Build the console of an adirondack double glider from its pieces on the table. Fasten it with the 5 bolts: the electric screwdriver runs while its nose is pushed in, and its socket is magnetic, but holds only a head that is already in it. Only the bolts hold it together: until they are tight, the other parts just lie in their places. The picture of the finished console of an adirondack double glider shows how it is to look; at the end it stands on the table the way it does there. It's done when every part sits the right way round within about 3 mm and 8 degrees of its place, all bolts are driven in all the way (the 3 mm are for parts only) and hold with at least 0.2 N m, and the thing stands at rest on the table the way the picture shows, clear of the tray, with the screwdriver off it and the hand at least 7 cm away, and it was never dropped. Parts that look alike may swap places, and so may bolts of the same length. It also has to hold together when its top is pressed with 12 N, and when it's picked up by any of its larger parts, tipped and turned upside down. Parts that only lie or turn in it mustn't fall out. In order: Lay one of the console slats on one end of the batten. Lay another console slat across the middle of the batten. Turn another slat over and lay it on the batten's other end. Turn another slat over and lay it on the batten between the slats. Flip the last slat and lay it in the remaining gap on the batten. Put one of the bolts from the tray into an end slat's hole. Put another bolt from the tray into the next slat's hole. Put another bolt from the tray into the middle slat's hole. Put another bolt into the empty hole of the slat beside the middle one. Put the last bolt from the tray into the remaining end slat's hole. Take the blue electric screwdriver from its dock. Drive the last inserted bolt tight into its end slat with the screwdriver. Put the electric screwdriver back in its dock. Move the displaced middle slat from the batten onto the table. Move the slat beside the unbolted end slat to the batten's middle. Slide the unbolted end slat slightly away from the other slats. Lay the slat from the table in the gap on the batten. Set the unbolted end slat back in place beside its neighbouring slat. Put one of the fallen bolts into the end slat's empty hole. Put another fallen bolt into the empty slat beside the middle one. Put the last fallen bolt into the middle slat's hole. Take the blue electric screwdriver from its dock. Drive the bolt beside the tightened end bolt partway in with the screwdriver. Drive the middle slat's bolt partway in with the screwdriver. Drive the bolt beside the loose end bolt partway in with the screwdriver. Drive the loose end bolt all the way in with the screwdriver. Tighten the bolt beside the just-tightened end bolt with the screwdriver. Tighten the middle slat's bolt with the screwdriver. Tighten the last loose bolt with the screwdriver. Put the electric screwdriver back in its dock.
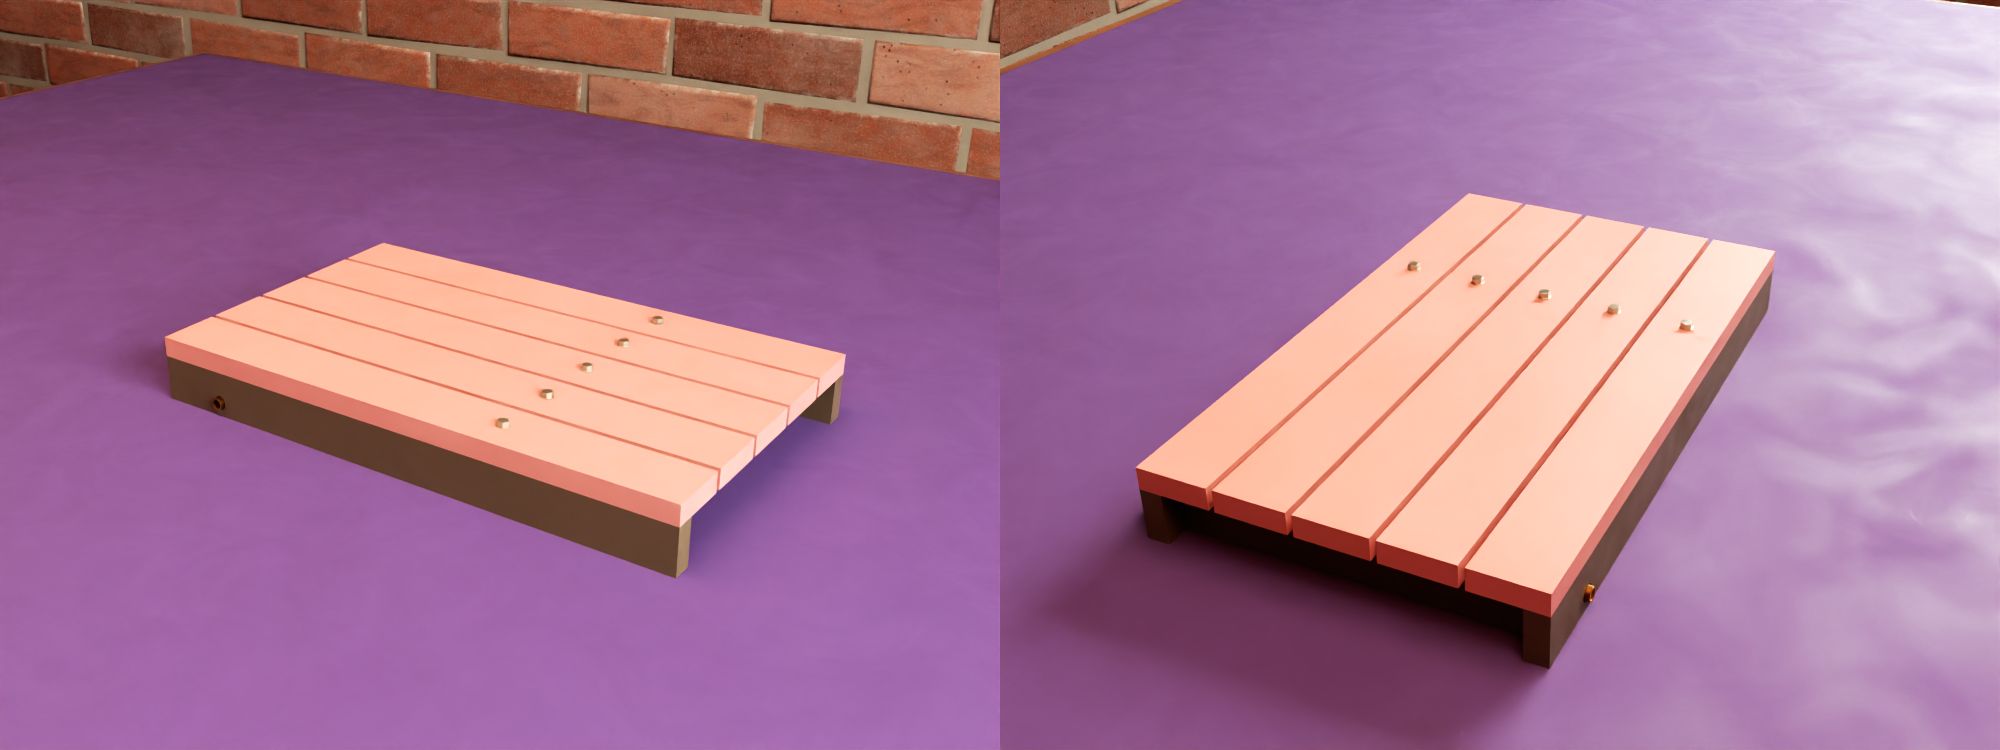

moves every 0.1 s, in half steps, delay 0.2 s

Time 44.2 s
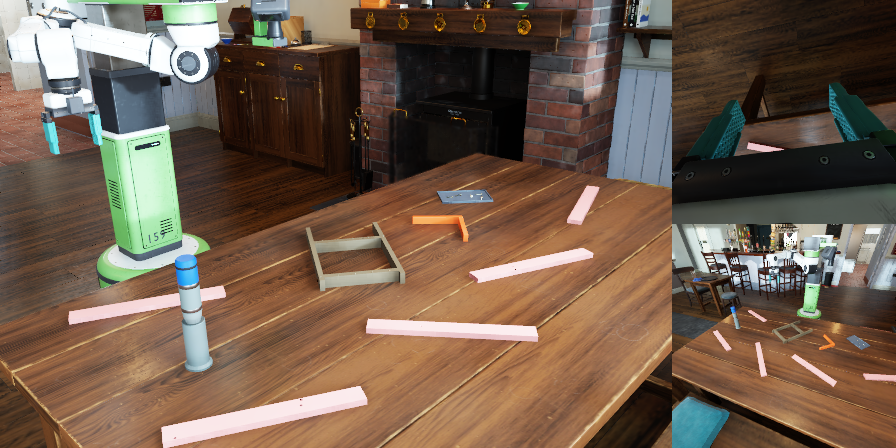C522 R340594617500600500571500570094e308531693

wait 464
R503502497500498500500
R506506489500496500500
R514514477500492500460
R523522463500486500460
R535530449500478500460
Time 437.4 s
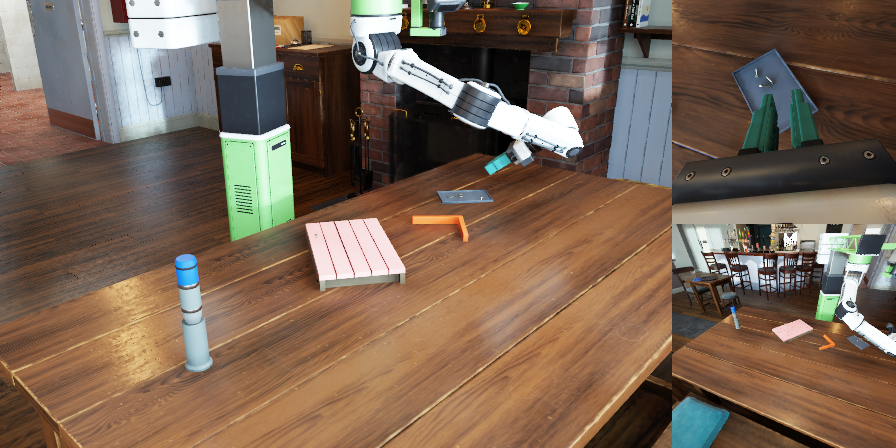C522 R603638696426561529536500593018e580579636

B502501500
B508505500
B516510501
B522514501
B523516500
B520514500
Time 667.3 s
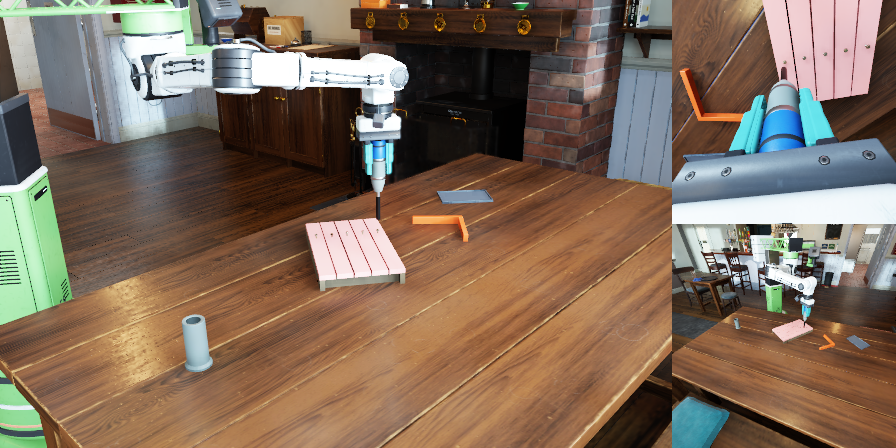C522 R518614611500600500401500486035e446546571

hold
hold
hold
hold
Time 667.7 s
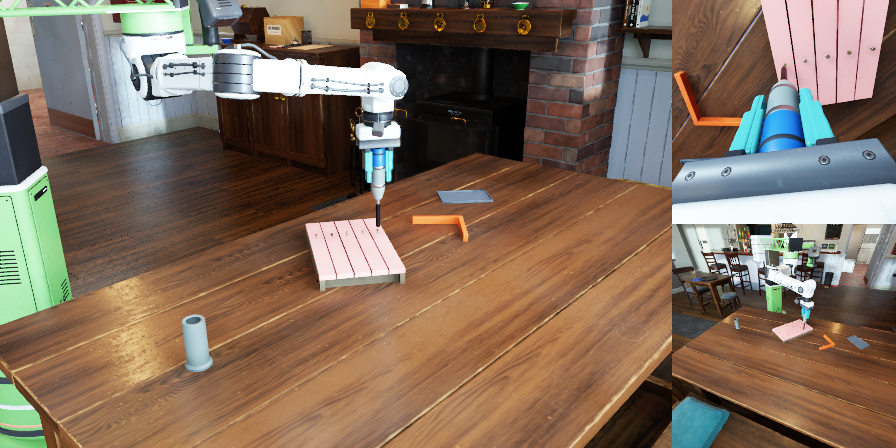C522 R517617610500600500401500486035e446547571

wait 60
R499498499
R497498494
R496498493
R497500494
R499502499
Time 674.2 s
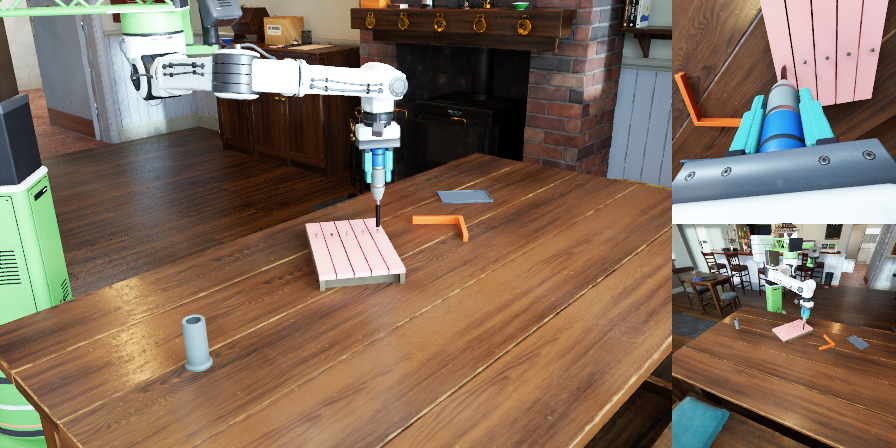C522 R517617610500600500401500486035e445547571

R500504500
R500504500
R500504500
R500504500
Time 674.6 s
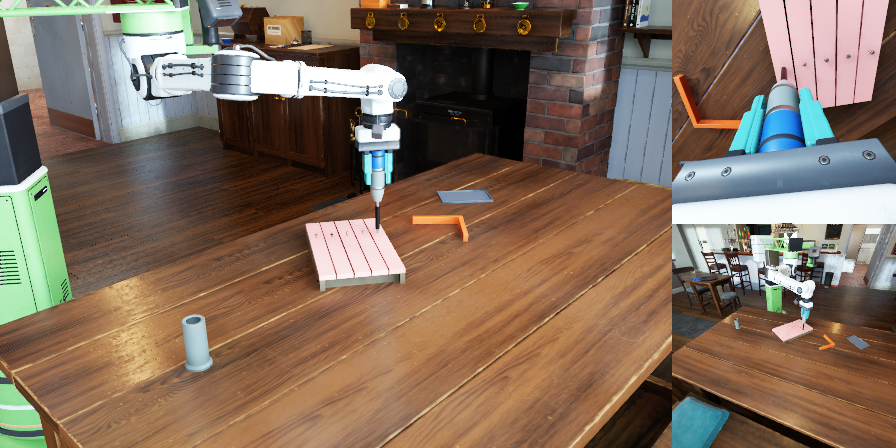C522 R517618609500600500401500486035e445548571

R500504500
R500508500
R499510501
R499512501
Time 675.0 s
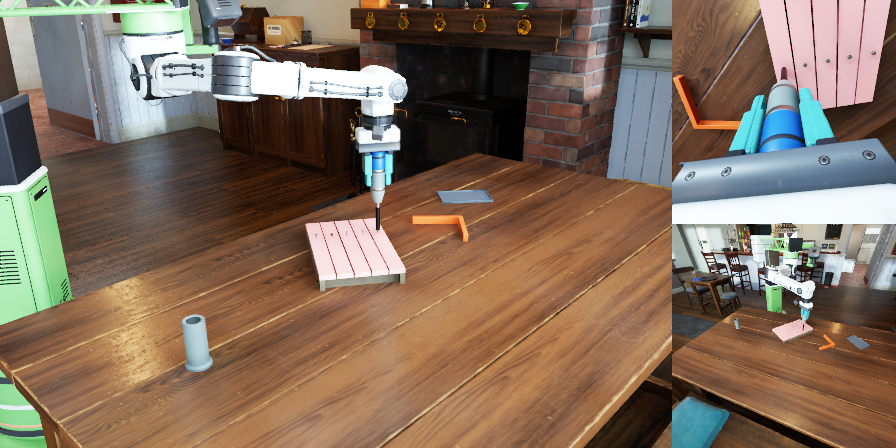C522 R517619609500600500401500486035e445548571

hold
R497510500
hold
hold
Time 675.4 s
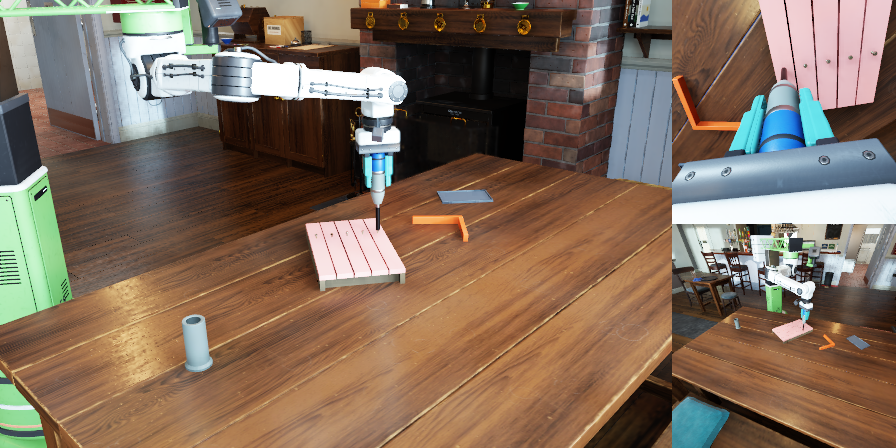C522 R517620609500600500401500486035e445549571

hold
hold
hold
hold
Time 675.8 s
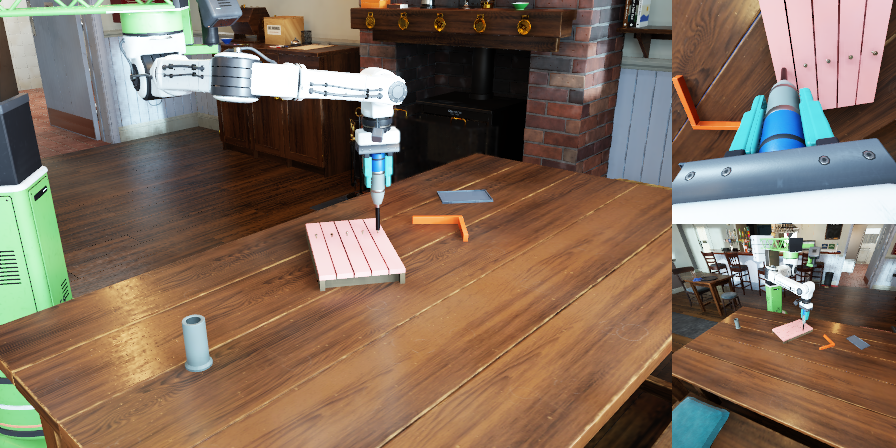C522 R517620609500600500401500486035e445549571

hold
hold
hold
hold
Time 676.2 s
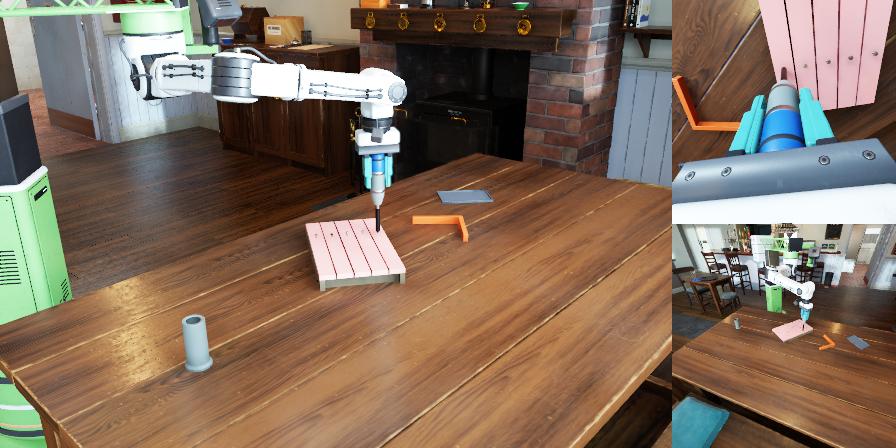C522 R517620609501600500401501486035e445549571

hold
hold
hold
hold
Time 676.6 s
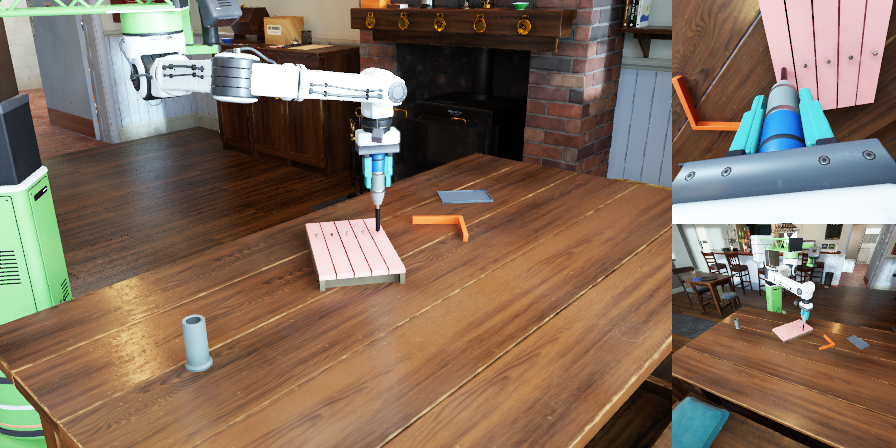C522 R517620609500600500401500486035e445549571

hold
hold
hold
hold
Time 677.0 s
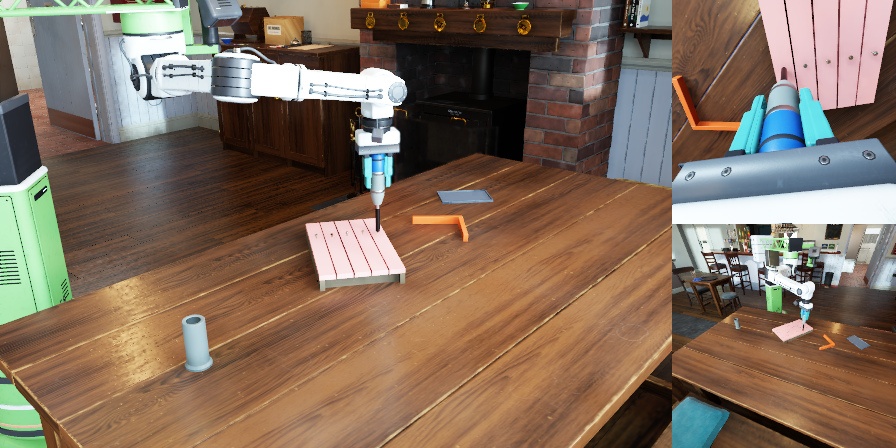C522 R517620609500600500401500486035e445549571

hold
hold
hold
hold
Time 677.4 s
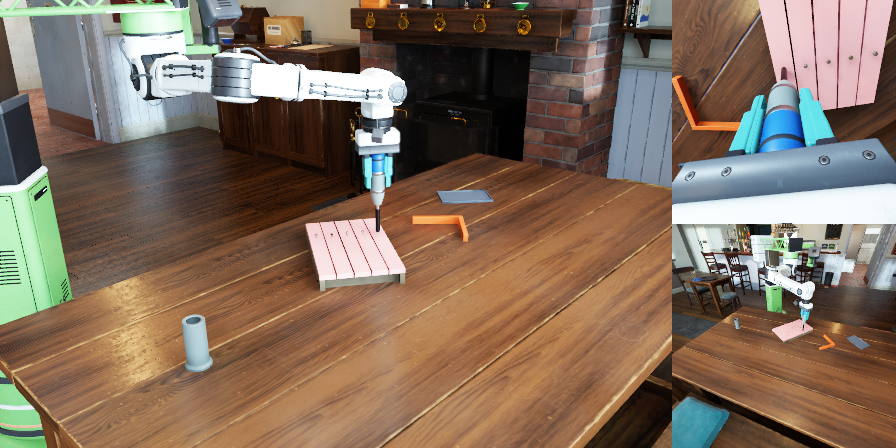C522 R517620609500600500401500486035e445549571

hold
hold
hold
hold
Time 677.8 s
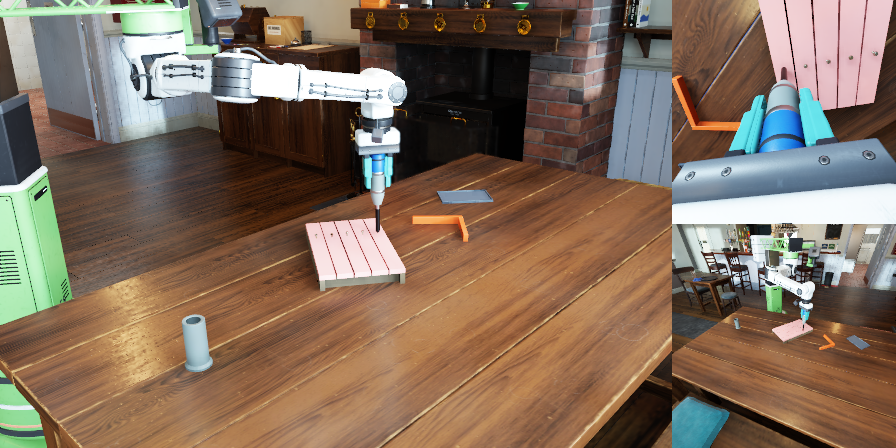C522 R517620609500600500401500486035e445549571

hold
hold
hold
hold
hold
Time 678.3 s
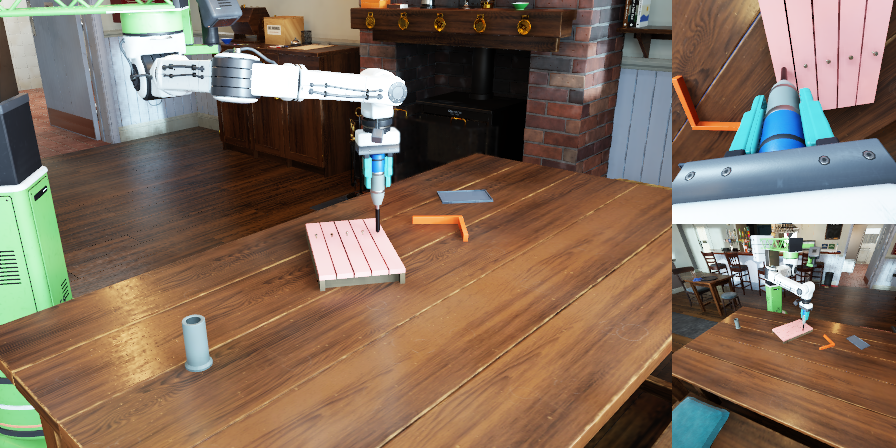C522 R517620609500600500401500486035e445549571

hold
hold
hold
hold
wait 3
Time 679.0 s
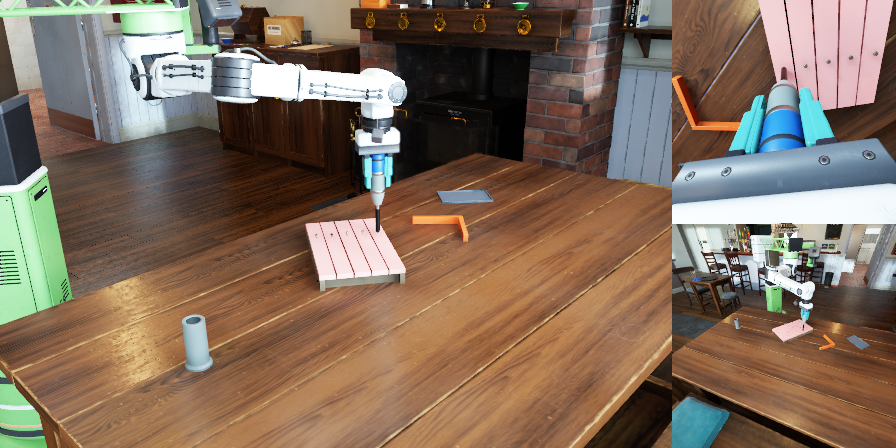C522 R517620609500600500401500486035e445549571

hold
hold
hold
hold
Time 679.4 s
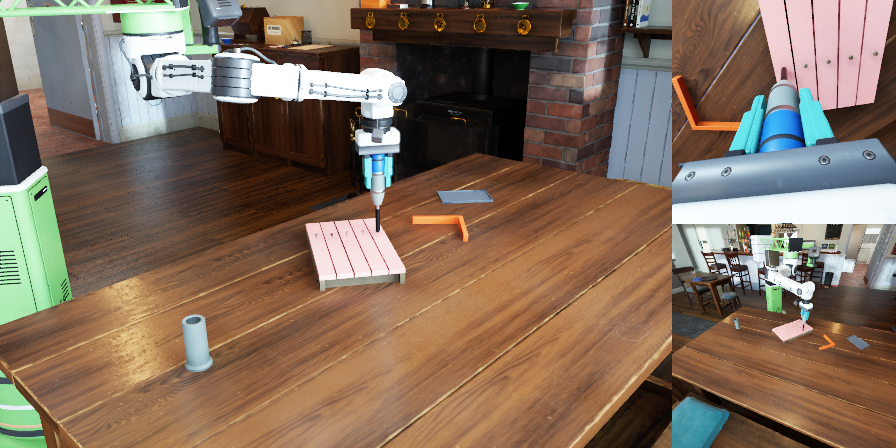C522 R517620609500600500401500486035e445549571

hold
hold
hold
hold
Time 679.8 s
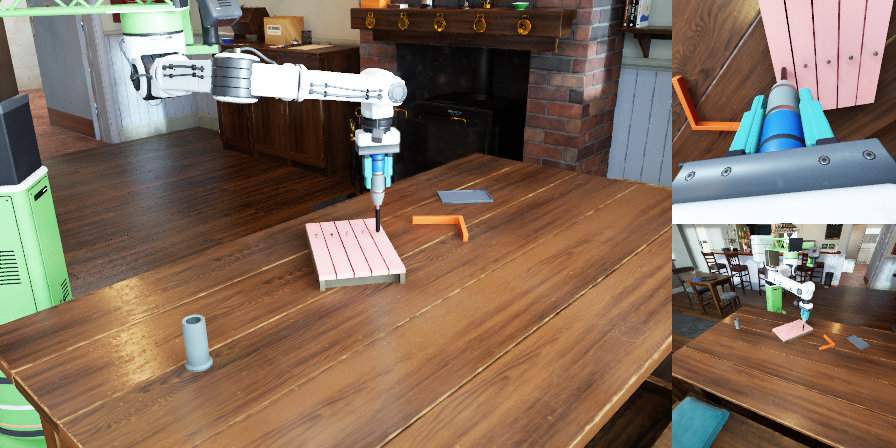C522 R517620609500600500401500486035e445549571

hold
hold
hold
R500508500
hold
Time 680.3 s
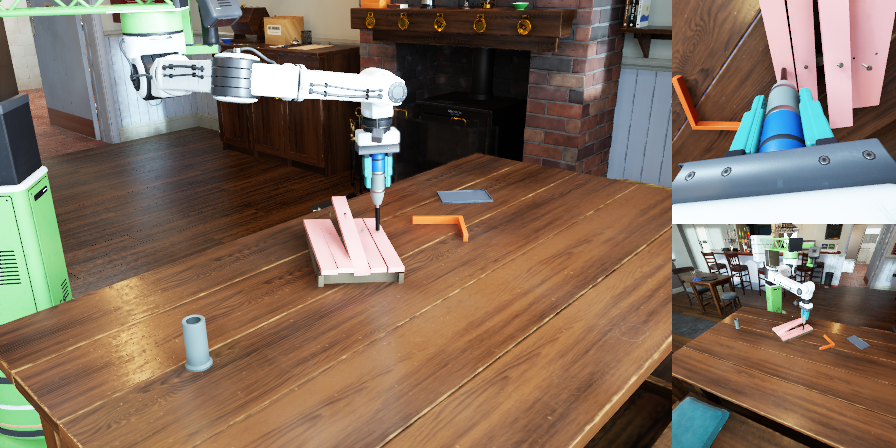C522 R517620609500600501401500486035e445549571

hold
hold
hold
hold
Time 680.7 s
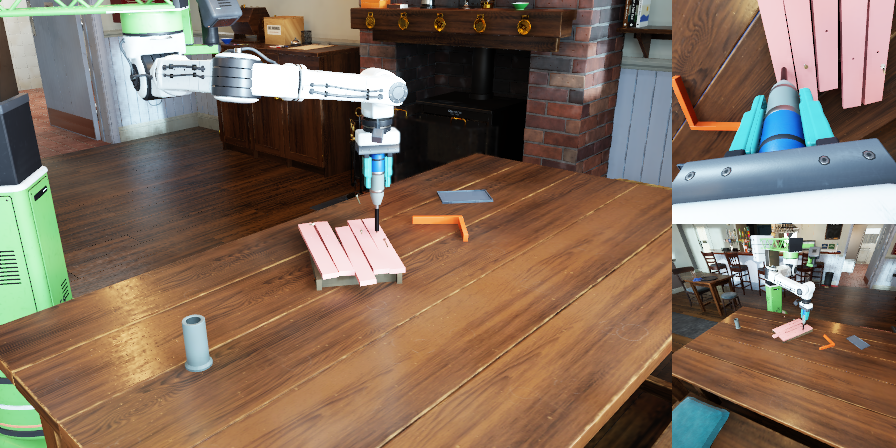C522 R517620609499600500401499486035e445549571

hold
hold
hold
hold
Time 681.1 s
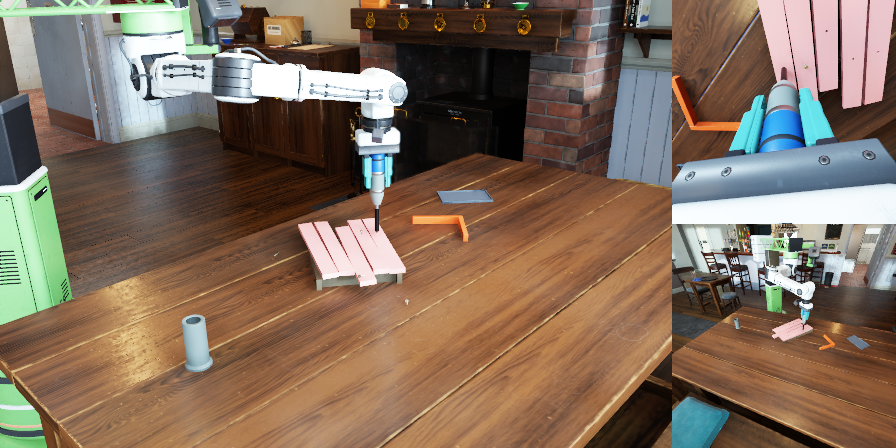C522 R517620609499600500401499486035e445549571

hold
hold
hold
hold
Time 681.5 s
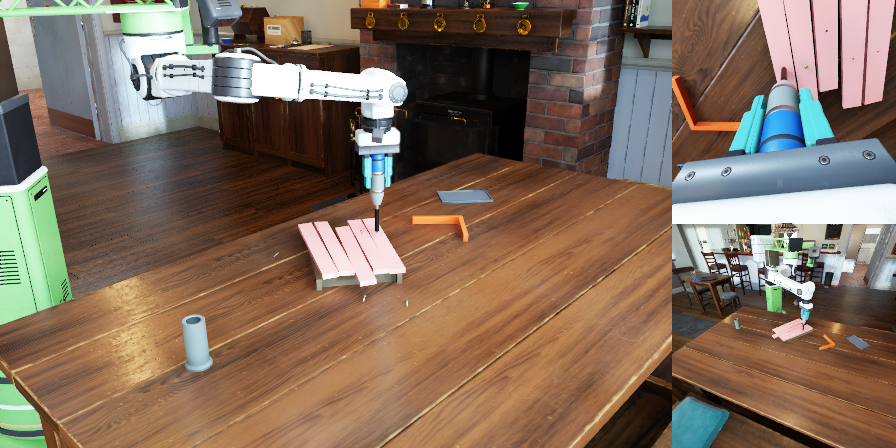C522 R517620609499600500401499486035e445549571

hold
hold
hold
hold
hold
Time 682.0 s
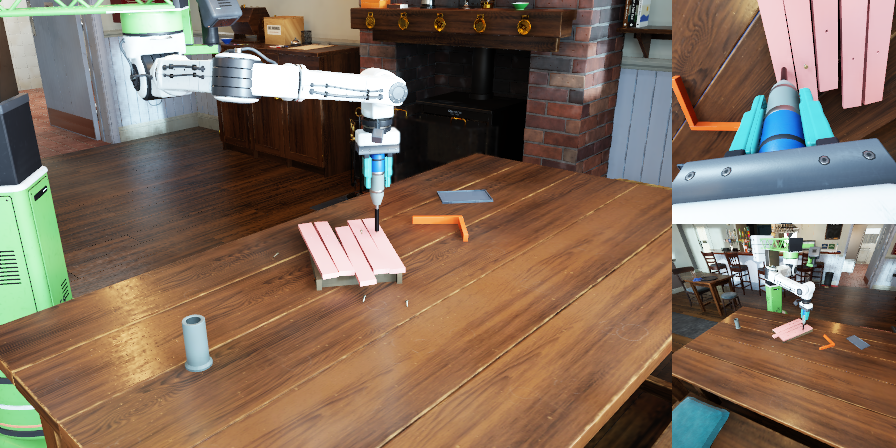C522 R517620609499600500401499486035e445549571

hold
hold
hold
hold
R500506500
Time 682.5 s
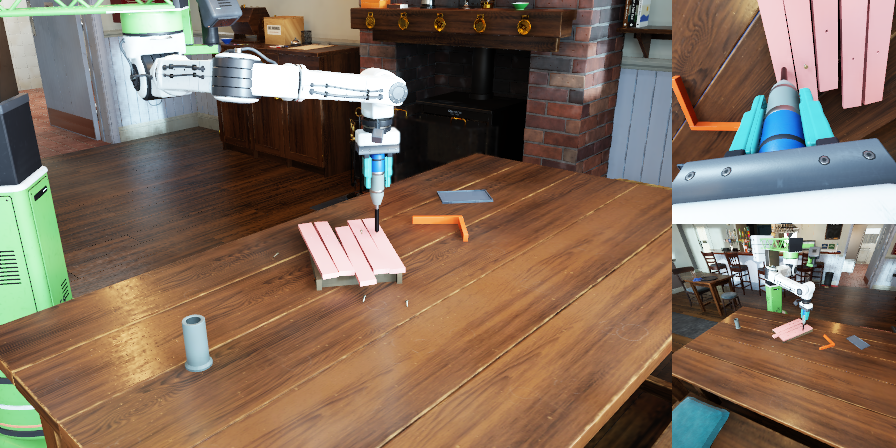C522 R517620609499600500401499486035e445549571

R500508500
R500512500
R501512499
hold
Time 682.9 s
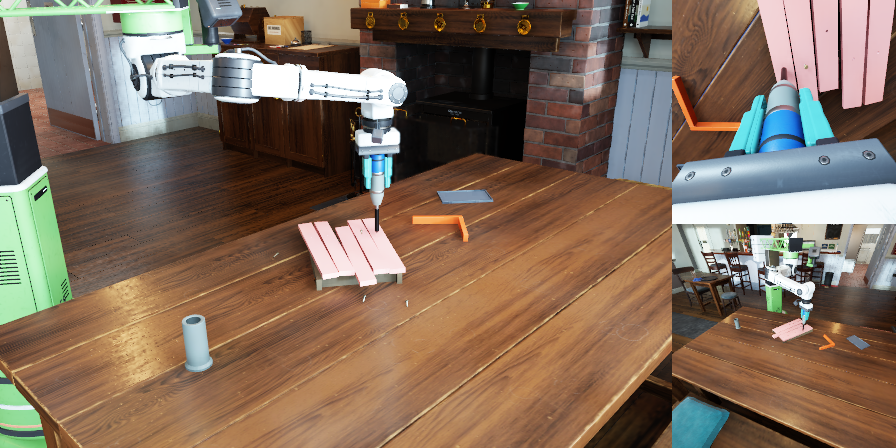C522 R517621609499600500401499486035e445549571

hold
hold
hold
hold
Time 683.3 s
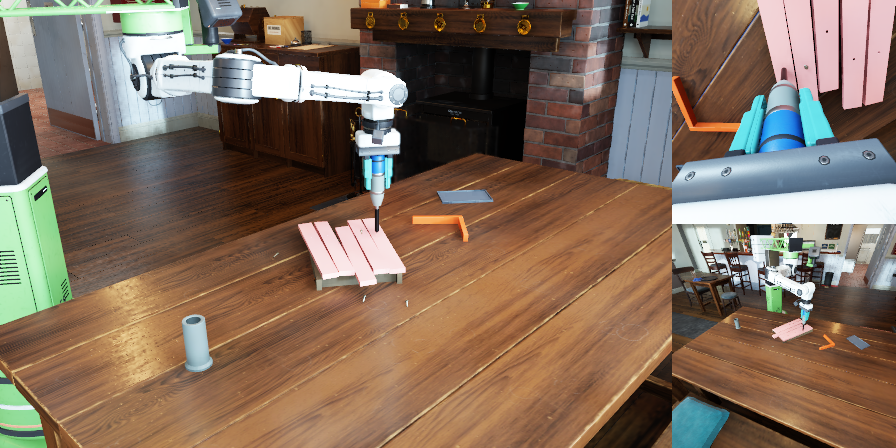C522 R517621609499600500401499486035e446550571

hold
R500508500
hold
hold
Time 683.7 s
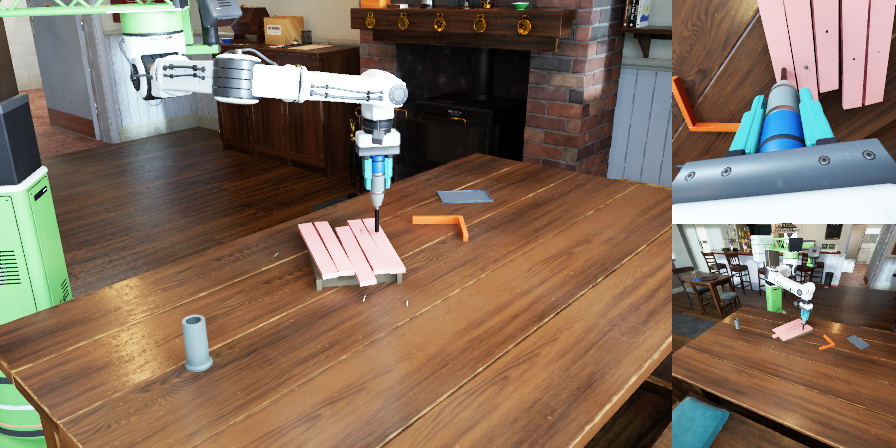C522 R517621609499600500401499486035e446550571

hold
hold
R500508497
hold
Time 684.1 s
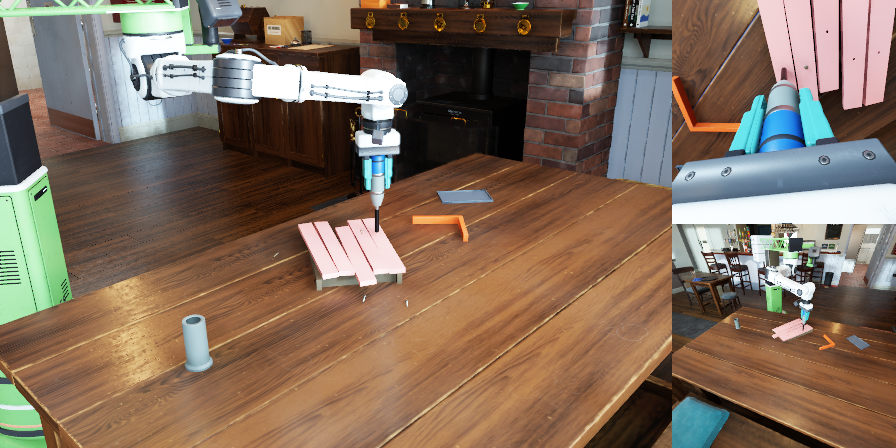C522 R517621609499600500401499486035e446550571

hold
hold
R499508499
hold
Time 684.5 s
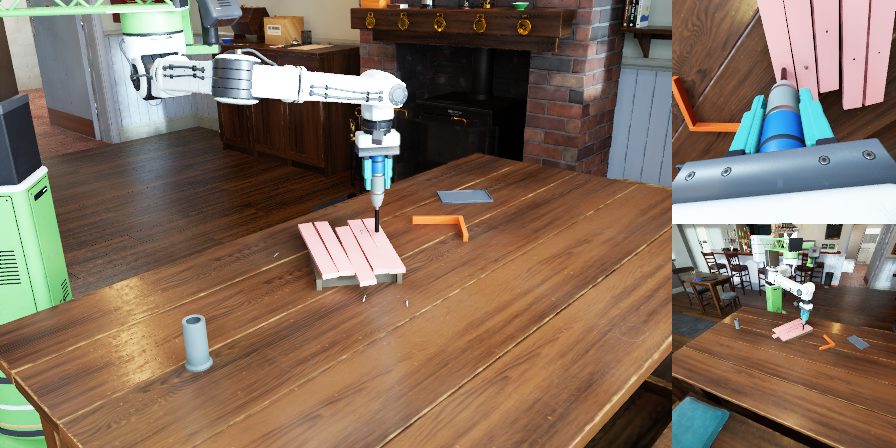C522 R517621609499600500401499486035e445550571

hold
R501508499
hold
R500508500
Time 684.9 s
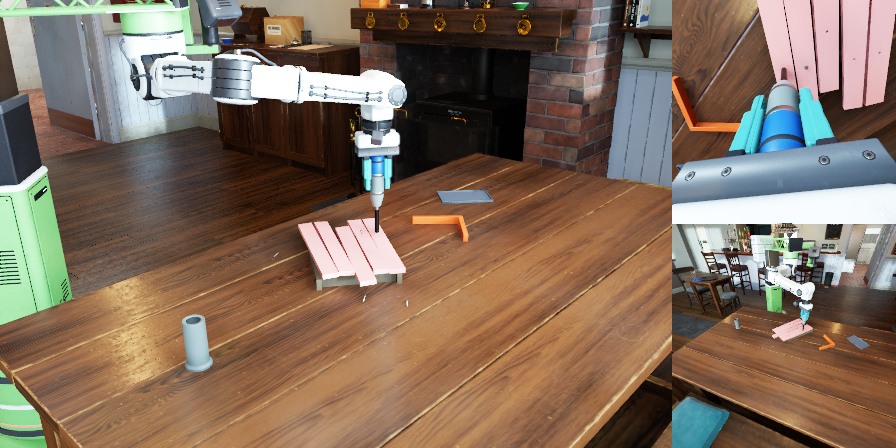C522 R517621609500600501401500486035e445550571

hold
hold
hold
R500508497
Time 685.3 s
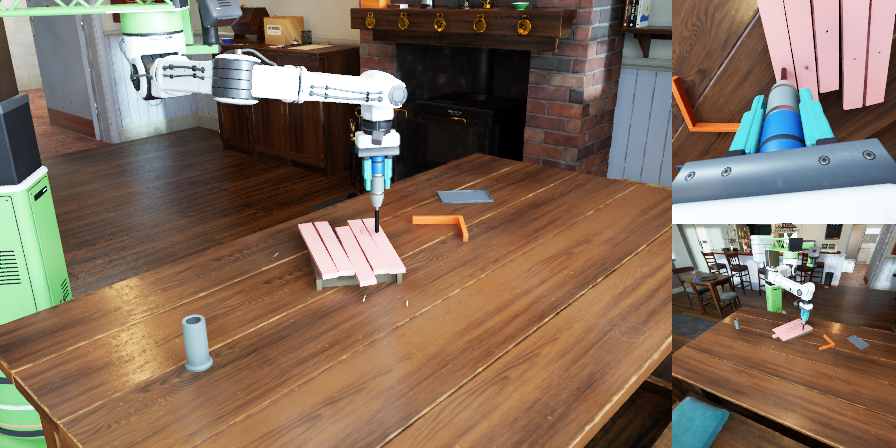C522 R517621609500600500401500486035e445550571

hold
hold
hold
hold
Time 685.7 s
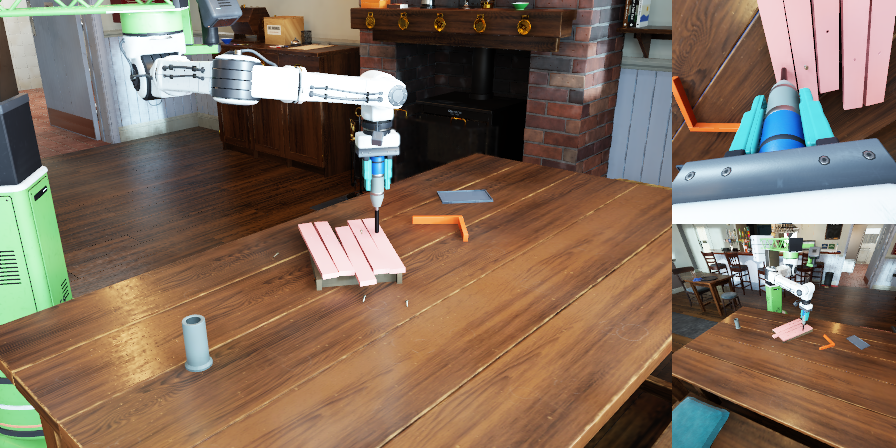C522 R517622609500600501401500486035e445550571

hold
hold
hold
hold
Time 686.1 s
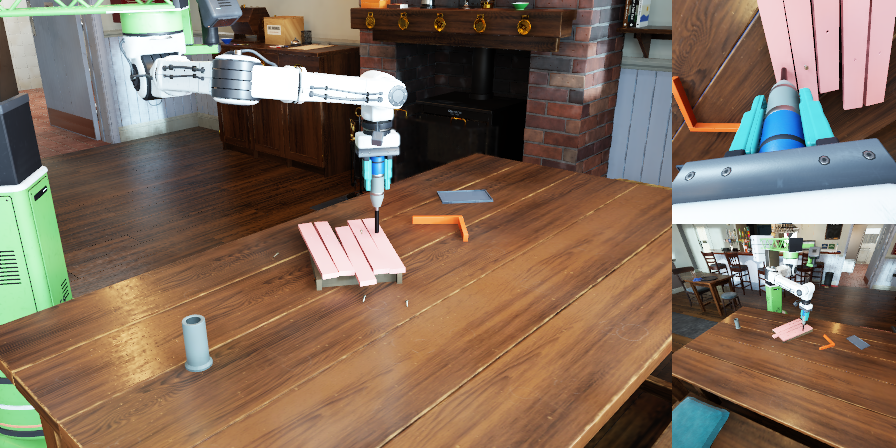C522 R517622609500600501401500486035e445550571

hold
hold
hold
hold
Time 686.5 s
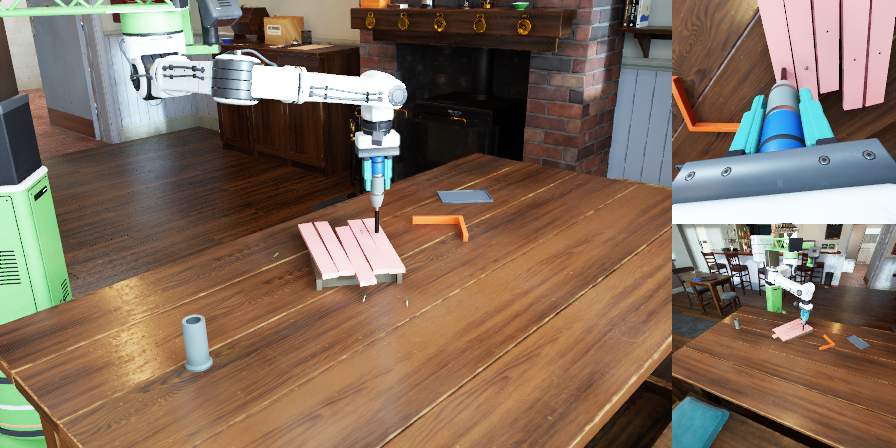C522 R517622609500600501401500486035e445550571

hold
hold
hold
hold
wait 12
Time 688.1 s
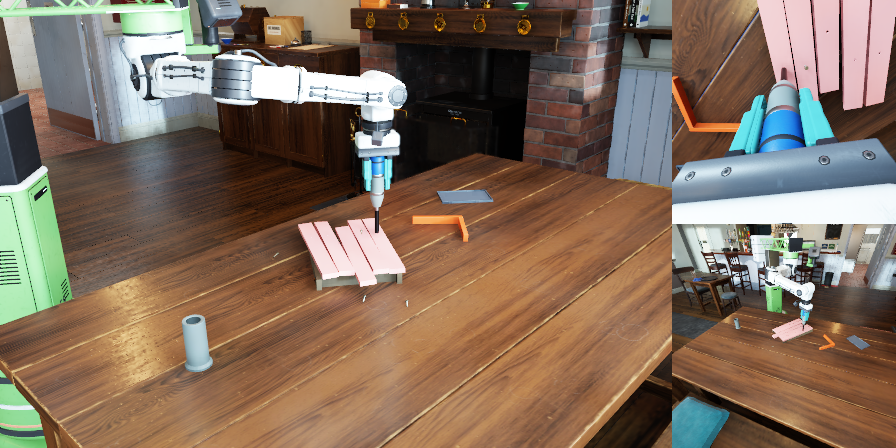C522 R517622609500600501401500486035e445550571

hold
hold
hold
hold
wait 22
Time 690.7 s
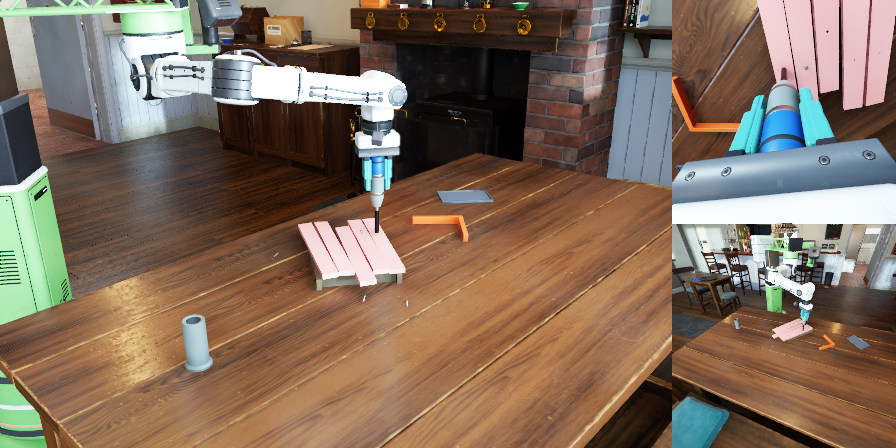C522 R517622609500600501401500486035e445550571

hold
hold
hold
hold
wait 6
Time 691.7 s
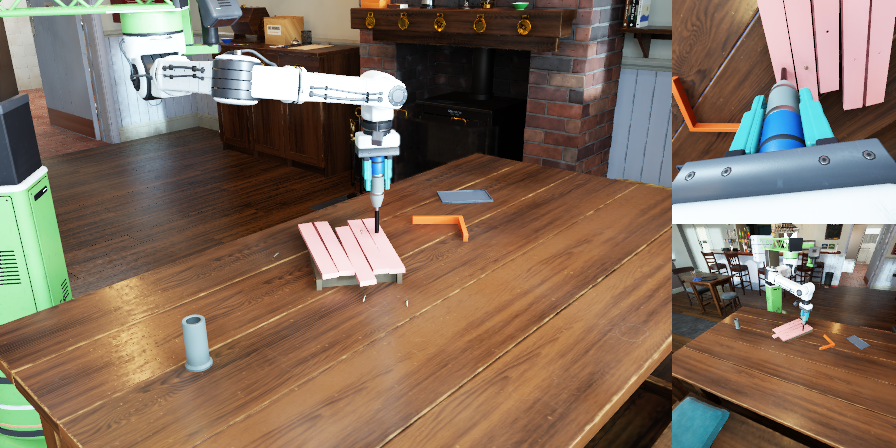C522 R517622609500600501401500486035e445550571

hold
hold
hold
hold
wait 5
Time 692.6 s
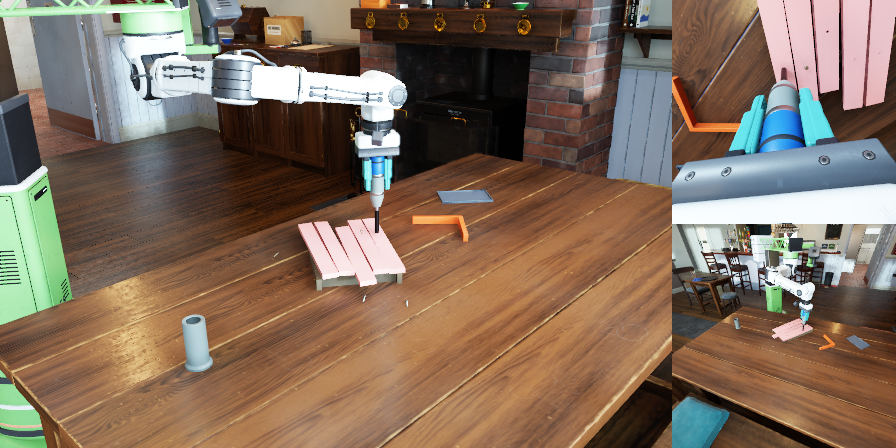C522 R517622609500600501401500486035e445550571

hold
hold
hold
hold
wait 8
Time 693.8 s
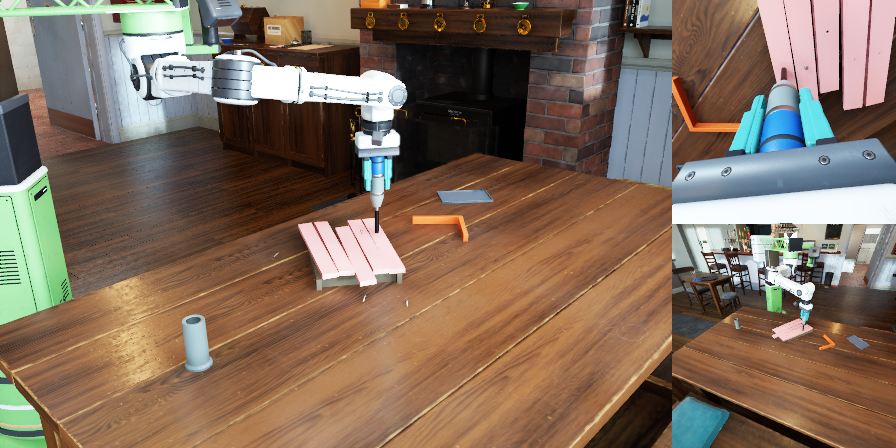C522 R517622609500600501401500486035e445550571

hold
hold
hold
hold
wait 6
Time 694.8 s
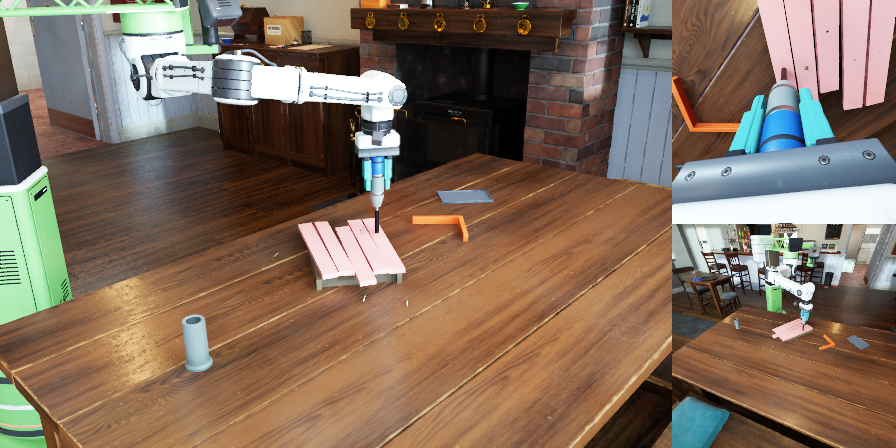C522 R517622609500600501401500486035e445550571

hold
hold
hold
hold
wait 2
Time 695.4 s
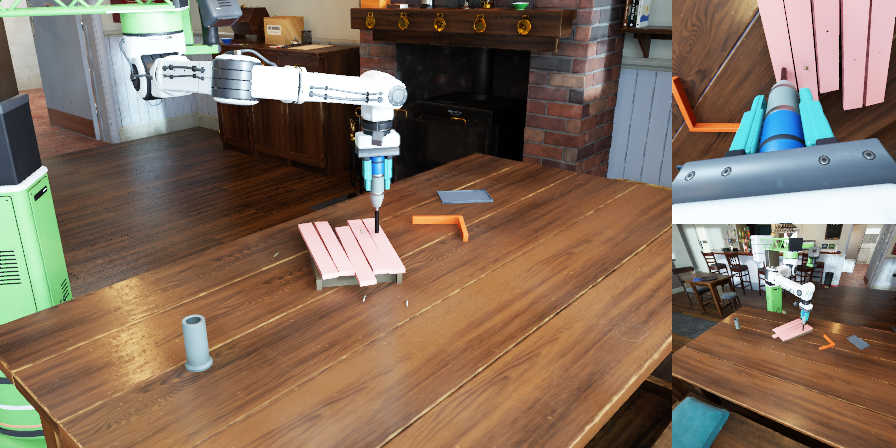C522 R517622609500600500401500486035e445550571

hold
hold
hold
hold
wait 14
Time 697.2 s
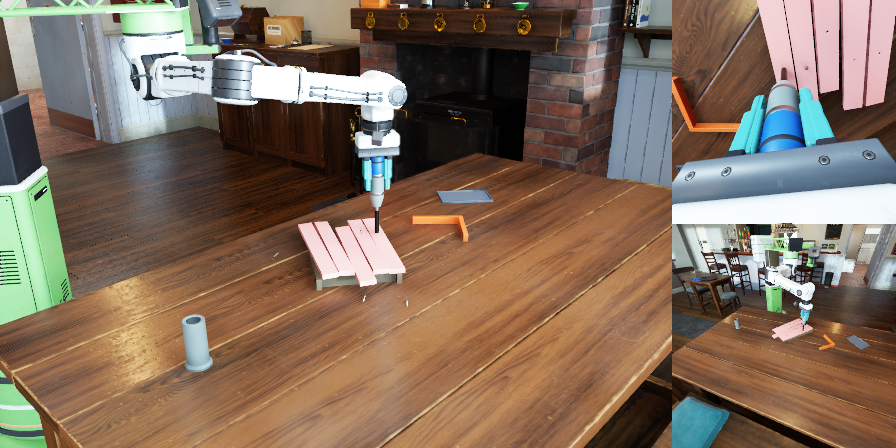C522 R517622609500600500401500486035e445550571

hold
hold
hold
hold
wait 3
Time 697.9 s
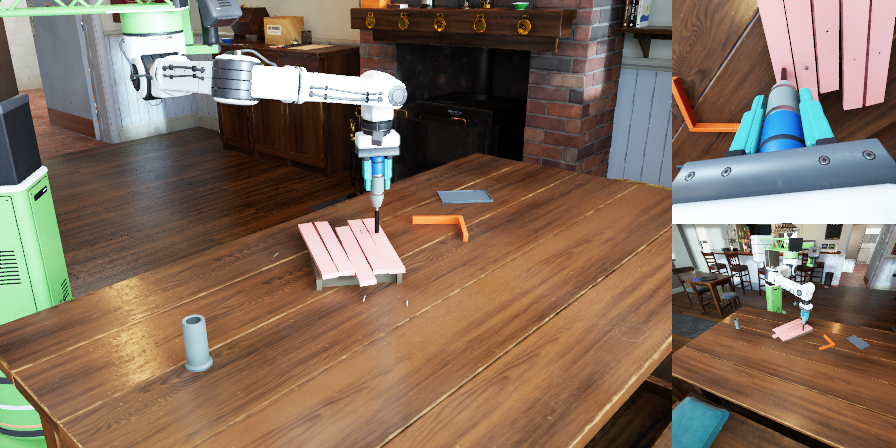C522 R517622609500600500401500486035e445550571

hold
hold
hold
hold
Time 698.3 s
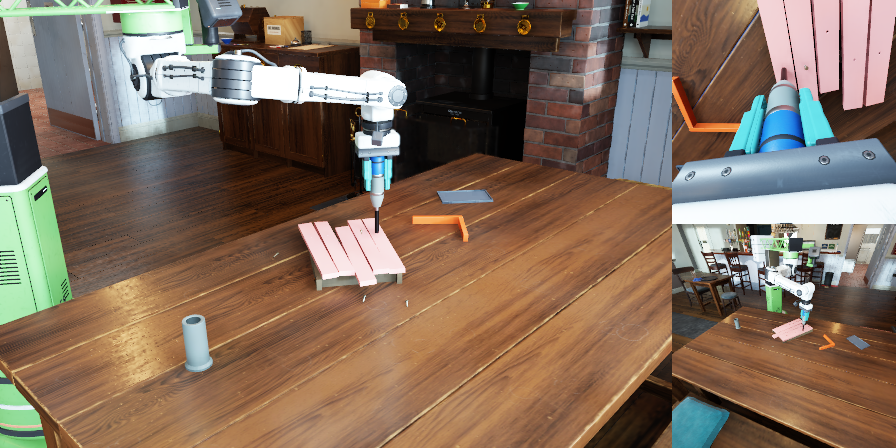C522 R517622609500600500401500486035e445550571

hold
hold
hold
hold
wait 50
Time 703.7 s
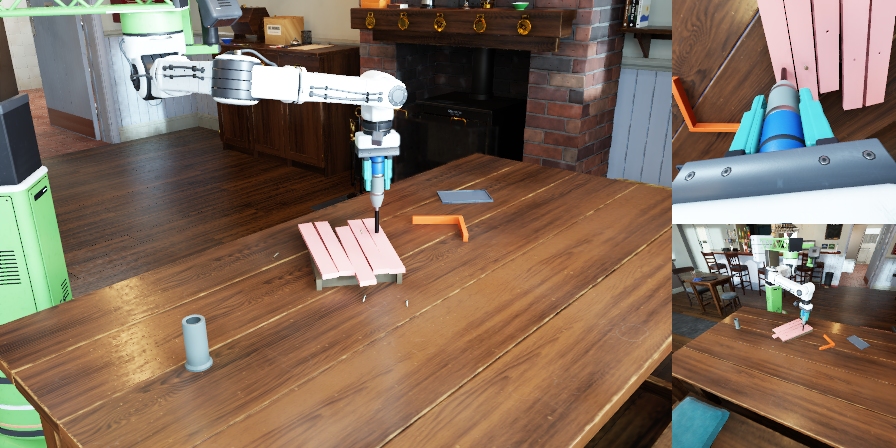C522 R517622609500600500401500486035e445550571

hold
hold
hold
hold
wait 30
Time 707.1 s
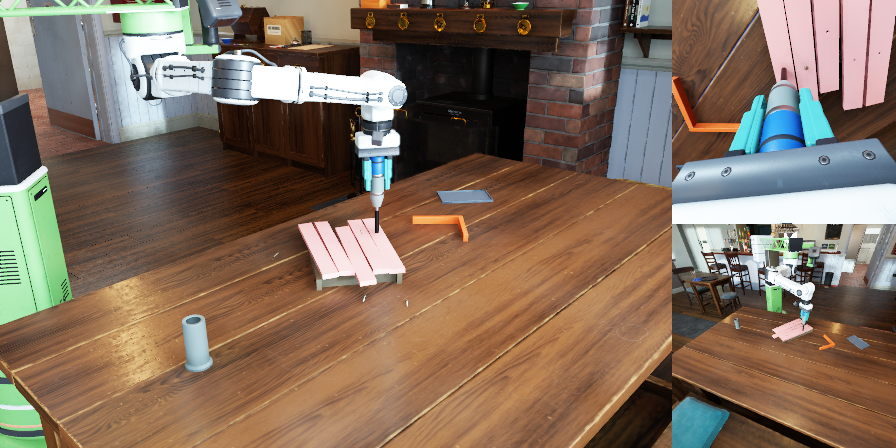C522 R517622609500600500401500486035e445550571

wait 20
R501504499
R500498500
R500486500
R500468500
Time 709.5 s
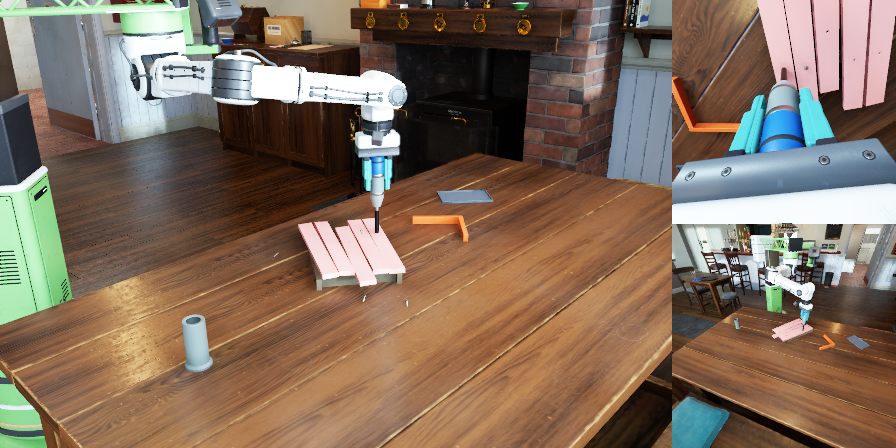C522 R517622609499600500401500486035e445550571

R499448496
R488440484
R478444466
R463454447
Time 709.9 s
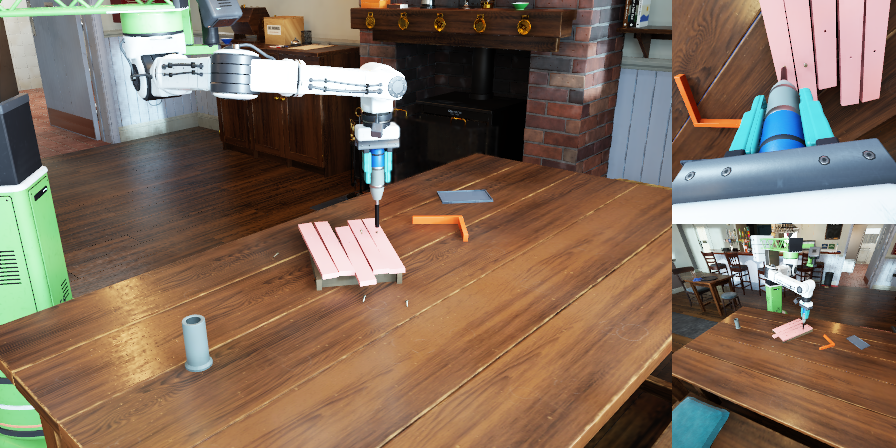C522 R517615609500600500401500486035e445546570

R452466435
R443476422e428494459
R441478416
R438480413
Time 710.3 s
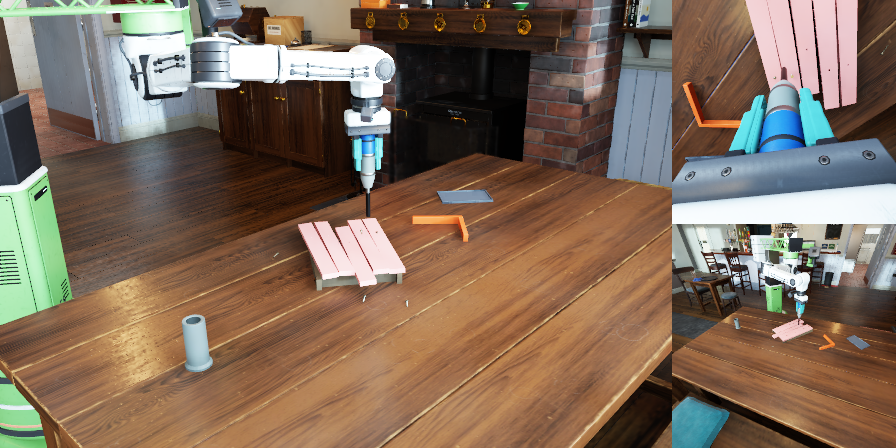C522 R510606599500600500401500486035e435541564

R438480413
R437484412
R437488412
R437490412
